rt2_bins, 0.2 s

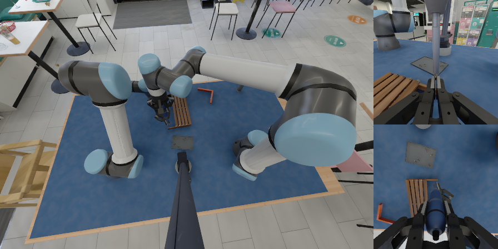R 285 71 268, 0 0 -100, -5 100 0, 30. L 308 80 62, -90 -38 -21, -39 92 0, 2. Camera -99 -8 843, 43 -6 -90, -13 -99 0

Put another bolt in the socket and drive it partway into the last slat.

0 128 128 127 128 128 128 255 128 128 128 128 128 128 255
